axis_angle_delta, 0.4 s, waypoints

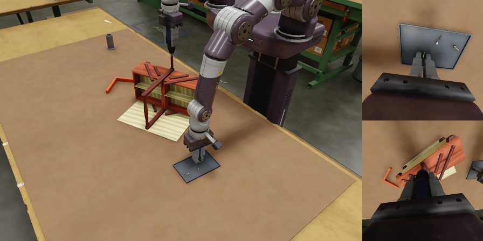R 325 -178 303, 0 0 -100, -3 100 0, 34. L 466 183 16, 0 0 -100, 99 -13 0, 11. Base. Camera 944 729 802, -45 -62 -64, -80 59 0

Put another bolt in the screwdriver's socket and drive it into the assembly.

right position: 0.0 0.0 0.1; rotation: -0.70 0.71 0.04 0.4; gripper: 0.0
left position: 0.1 0.3 0.0; rotation: 0.16 -0.99 -0.01 0.1; gripper: 0.7
base: 0.0 0.0 0.0
